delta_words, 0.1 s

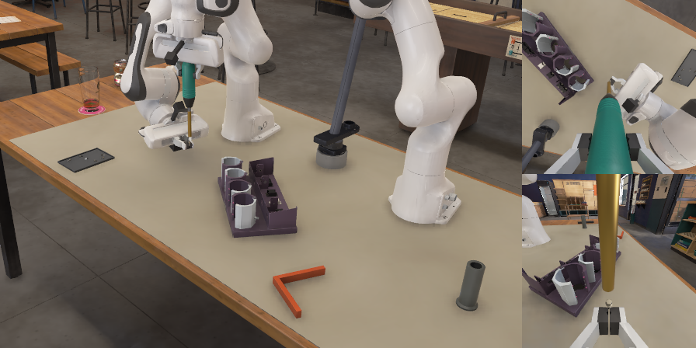R -189 768 1647, 57 22 -79, -81 0 -59, 2. L -180 543 1634, 0 100 0, -93 0 37, 36. Camera 888, 2 46 89, 100 -4 0

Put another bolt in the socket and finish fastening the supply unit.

R right 2 down 1 near 2 tipaway 0 close 2 L up 1 close 10
